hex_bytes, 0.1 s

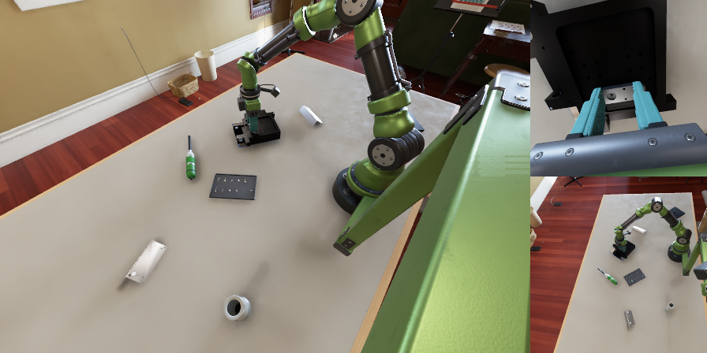R -51 480 609, -1 100 -1, 28 -1 -96, 39. Camera 537, 0 81 59, 100 0 0

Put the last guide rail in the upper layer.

8008008008008008006BE
